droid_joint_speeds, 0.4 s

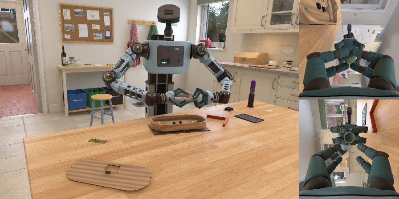R joints 26 47 -62 104 150 -41 71, 374 13 891, 0 100 0, 0 0 -100, 36, tips 19 -26 131, 19 26 131, -19 26 131, -19 -26 131. L joints 18 47 -45 97 144 -55 76, 403 46 889, 0 -100 0, 0 0 100, 2, tips 19 11 109, 19 -7 109, -19 -7 108, -19 10 109. Torso joints 667. Base. Camera 1655 -577 1228, -93 26 -25, 27 96 2

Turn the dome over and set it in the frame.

[-0.10, -0.10, 0.12, -0.04, -0.11, 0.00, 0.04, 0.68, 0.000, 0.000, 0.000, 0.000, 0.000, 0.000, 0.000, 0.000, 0.000, 0.000, 0.000, 0.000, 0.00, 0.00, 0.00, 0.00, 0.00, 0.00, 0.00, 1.00, 0.000, 0.000, 0.000, 0.000, 0.000, 0.000, 0.000, 0.000, 0.000, 0.000, 0.000, 0.000, 0.000, 0.000, 0.000, 0.000]
